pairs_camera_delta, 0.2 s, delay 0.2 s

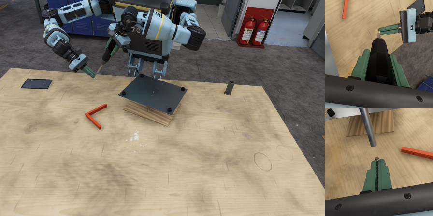R -385 -183 1221, 70 64 30, -24 62 -75, 2. L -258 -289 1090, -56 54 63, -61 -78 12, 33. Base. Camera 837, 10 -75 -65

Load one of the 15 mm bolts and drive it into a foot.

R: position x=+0 y=+0 z=+0 grip=-1 | L: position x=-9 y=+5 z=+9 rotation rx=+0.0 ry=-0.1 rz=+0.2 grip=-33
